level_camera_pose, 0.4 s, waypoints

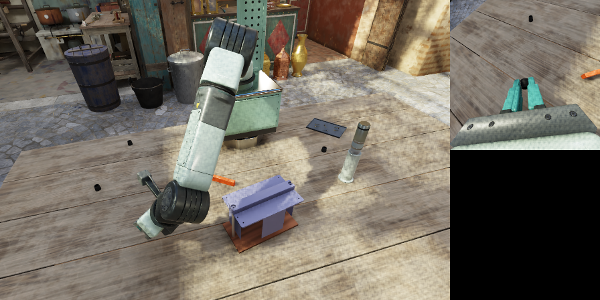R -217 526 404, -59 72 36, 53 0 85, 16. Camera 618, -2 60 80, 100 3 0
R446631351441572536553500585016

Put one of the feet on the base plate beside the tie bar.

R465619348473595516551500586014
